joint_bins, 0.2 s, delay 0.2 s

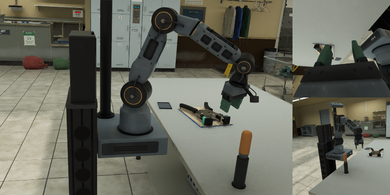R joints 26 13 108 13 69 34, 422 -129 209, -5 25 -97, -91 -41 -6, 56. Torso joints 430. Base. Camera -151 -1150 567, 20 93 -29, 98 -20 5

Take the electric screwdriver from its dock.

146 132 116 118 131 104 152 128 128 128 128
